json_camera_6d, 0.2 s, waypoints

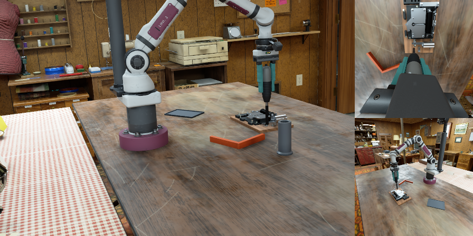R 316 -105 1517, 7 97 24, 97 -12 20, 32. Camera 450, -7 -97 -25
{"arm": {"position": [0.316, -0.105, 1.517], "rotation": [-0.219, -0.215, 0.952, 0.973, -0.120, 0.197], "gripper": 0.032}}

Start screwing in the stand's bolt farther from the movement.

{"arm": {"position": [0.315, -0.108, 1.523], "rotation": [-0.219, -0.216, 0.952, 0.973, -0.120, 0.196], "gripper": 0.000}}
